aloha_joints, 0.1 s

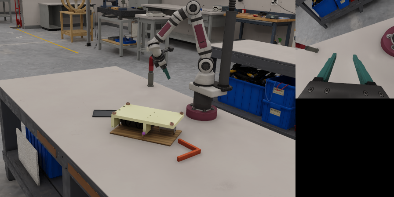R joints 44 11 131 -61 74 -19, 61 -251 188, -59 -23 -77, 18 90 -41, 54. Camera 1306 1280 699, -56 -77 -32, -81 58 4
[0.765, 0.196, 2.288, -1.064, 1.298, -0.335, 0.68]

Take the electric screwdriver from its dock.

[0.926, 0.207, 2.191, -1.022, 1.271, -0.374, 0.68]
